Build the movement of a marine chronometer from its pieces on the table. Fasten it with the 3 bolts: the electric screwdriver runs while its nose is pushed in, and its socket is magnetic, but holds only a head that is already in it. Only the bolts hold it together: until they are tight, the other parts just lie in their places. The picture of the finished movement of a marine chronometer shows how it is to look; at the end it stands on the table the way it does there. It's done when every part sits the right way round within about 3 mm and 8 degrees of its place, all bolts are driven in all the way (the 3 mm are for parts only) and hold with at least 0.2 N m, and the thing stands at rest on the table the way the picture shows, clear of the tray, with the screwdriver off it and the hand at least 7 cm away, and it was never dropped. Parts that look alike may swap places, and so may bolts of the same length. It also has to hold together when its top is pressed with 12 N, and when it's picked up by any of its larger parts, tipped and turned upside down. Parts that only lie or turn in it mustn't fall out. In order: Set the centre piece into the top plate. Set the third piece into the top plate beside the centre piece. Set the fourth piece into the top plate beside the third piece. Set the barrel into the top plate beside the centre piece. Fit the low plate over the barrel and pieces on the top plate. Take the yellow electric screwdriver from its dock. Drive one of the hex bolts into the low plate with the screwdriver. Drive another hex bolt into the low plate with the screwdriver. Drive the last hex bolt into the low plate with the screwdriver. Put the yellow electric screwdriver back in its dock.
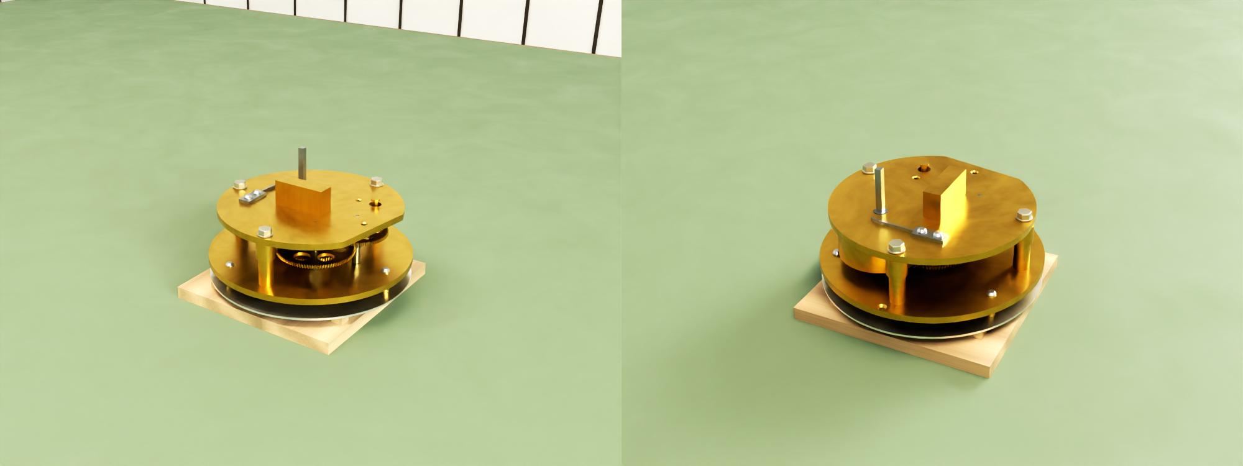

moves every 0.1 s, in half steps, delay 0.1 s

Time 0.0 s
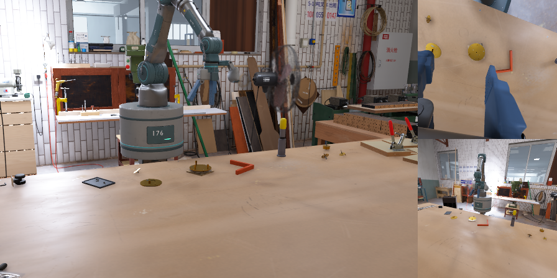C512 R505560692500600500591501542090e455434746

R497498501
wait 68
E498503
E484521
E461551
E434585
E414612
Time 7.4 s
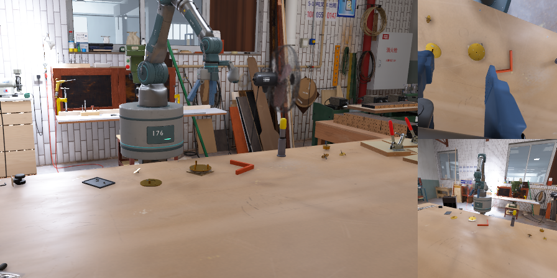C512 R505560692500600500591501542090e455434746

E405623
E411616
E430591
E457556
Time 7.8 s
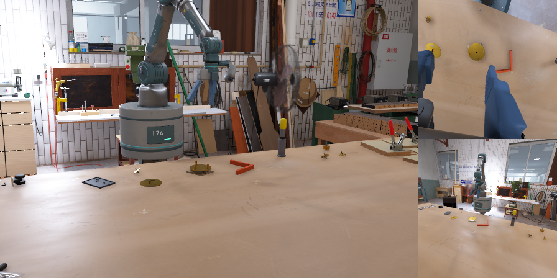C512 R505560692500600500591501542090e455434746

hold
hold
hold
hold
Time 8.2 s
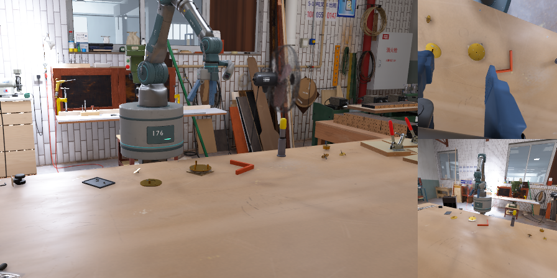C512 R505560692500600500591501542090e455434746

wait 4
E507488
E520464
E538431
E556398
